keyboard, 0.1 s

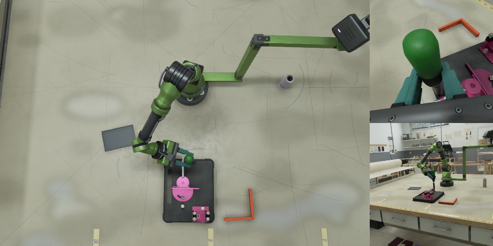R 20 1190 69, 80 56 -21, -26 0 -97, 36. Camera 1364, 1 98 18, 100 -1 0

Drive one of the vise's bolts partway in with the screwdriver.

> d1 r5 x16
